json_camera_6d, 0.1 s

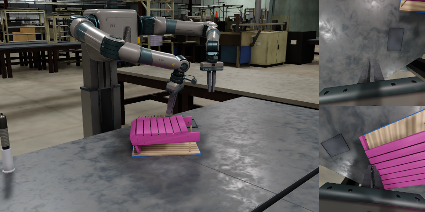R 52 27 1730, -21 89 40, -43 28 -86, 6. L 310 -97 2012, 1 97 24, -97 6 -23, 12. Base. Camera 582, -1 -97 -24
{"right": {"position": [0.052, 0.027, 1.730], "rotation": [0.878, 0.350, -0.327, -0.433, 0.285, -0.855], "gripper": 0.006}, "left": {"position": [0.310, -0.097, 2.012], "rotation": [0.235, 0.234, -0.943, -0.972, 0.063, -0.226], "gripper": 0.012}, "base": [0.000, 0.000, 0.000]}

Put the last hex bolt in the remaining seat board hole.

{"right": {"position": [0.051, 0.030, 1.730], "rotation": [0.877, 0.350, -0.328, -0.433, 0.283, -0.856], "gripper": 0.000}, "left": {"position": [0.310, -0.097, 2.012], "rotation": [0.235, 0.234, -0.943, -0.972, 0.064, -0.226], "gripper": 0.012}, "base": [0.000, 0.000, 0.000]}
